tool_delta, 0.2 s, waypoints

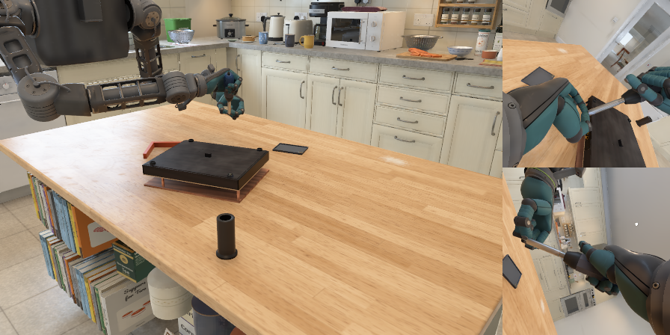R -22 278 1278, 89 46 0, 29 -57 77, 0, tips 65 96 78, 21 32 76, 5 29 62, -11 31 64. L -78 371 1366, -15 39 -91, -98 -19 8, 0, tips 17 -41 105, 19 -54 107, 6 -45 63, -10 -43 56. Base. Camera 521, 0 38 92, 100 1 0

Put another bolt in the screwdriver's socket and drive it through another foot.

R504500501500500500500t500499502i501500495m500503496r500502496 L497500500500500500500t501497499i500503499m500500501r500500501 B500500500
